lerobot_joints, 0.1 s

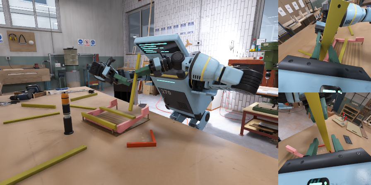R joints 124 4 -64 45 -40 83 -101, 588 95 1028, -40 87 -30, 71 50 50, 44. L joints 137 62 -77 129 -110 40 8, 534 126 1073, 68 -67 -29, -70 -50 -50, 26. Torso joints 268. Base. Camera 1041 773 1153, -61 -77 -22, -78 62 0
{"right_j1.pos": 124.4, "right_j2.pos": 3.8, "right_j3.pos": -64.4, "right_j4.pos": 45.3, "right_j5.pos": -40.0, "right_j6.pos": 82.8, "right_j7.pos": -101.2, "right_grip.pos": 40, "left_j1.pos": 137.3, "left_j2.pos": 62.0, "left_j3.pos": -76.9, "left_j4.pos": 128.7, "left_j5.pos": -109.8, "left_j6.pos": 40.1, "left_j7.pos": 8.3, "left_grip.pos": 23, "t1.pos": 267.6, "forward.pos": 0.0, "left.pos": 0.0, "turn_left.pos": 0.0}

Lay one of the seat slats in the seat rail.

{"right_j1.pos": 124.4, "right_j2.pos": 4.0, "right_j3.pos": -64.4, "right_j4.pos": 46.0, "right_j5.pos": -40.0, "right_j6.pos": 82.4, "right_j7.pos": -100.8, "right_grip.pos": 40, "left_j1.pos": 137.2, "left_j2.pos": 62.0, "left_j3.pos": -76.8, "left_j4.pos": 128.7, "left_j5.pos": -109.9, "left_j6.pos": 40.0, "left_j7.pos": 8.3, "left_grip.pos": 0, "t1.pos": 267.6, "forward.pos": 0.0, "left.pos": 0.0, "turn_left.pos": 0.0}
